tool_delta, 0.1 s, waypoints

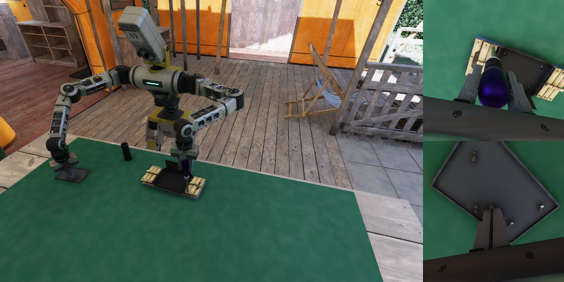R -717 835 820, 0 100 0, 73 0 68, 2. L -100 666 716, 0 100 0, -98 0 20, 35. Base. Camera 852, 1 59 81, 100 -2 0

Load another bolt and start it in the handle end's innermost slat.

R497503474498494476499 L498500507499500500465 B500500500
